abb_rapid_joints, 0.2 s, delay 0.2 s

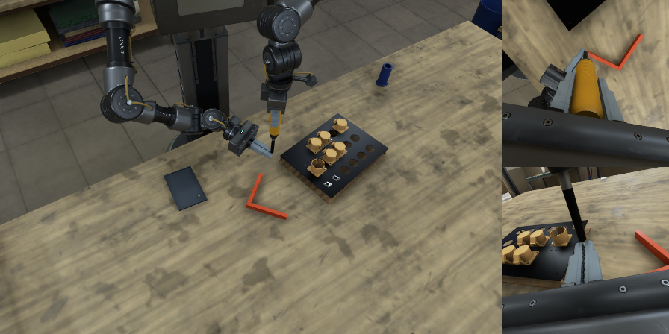R joints 54 16 -117 93 48 -33 -126, 544 62 104, 74 64 -18, 66 -76 0, 2. L joints 112 5 -115 87 -68 23 56, 552 68 269, 0 0 -100, 91 -42 0, 30. Torso joints 763. Base. Camera 1242 -256 1047, -56 21 -80, 31 95 3
T_ROB_R: MoveAbsJ [54.2,15.9,-117.3,93.5,48.1,-32.6,-126.5], vmax, fine, tool0;
T_ROB_R: g_MoveTo 1.6;
T_ROB_L: MoveAbsJ [112.0,5.1,-115.5,87.0,-67.8,23.0,56.3], vmax, fine, tool0;
T_ROB_L: g_MoveTo 30.2;
Set_torso [763.2];
Set_base [0.0,0.0,0.0];

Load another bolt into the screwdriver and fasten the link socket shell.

T_ROB_R: MoveAbsJ [54.1,15.9,-117.3,93.4,48.3,-32.5,-126.5], vmax, fine, tool0;
T_ROB_R: g_MoveTo 0.3;
T_ROB_L: MoveAbsJ [111.0,5.1,-115.7,87.0,-67.5,22.1,56.5], vmax, fine, tool0;
T_ROB_L: g_MoveTo 0.0;
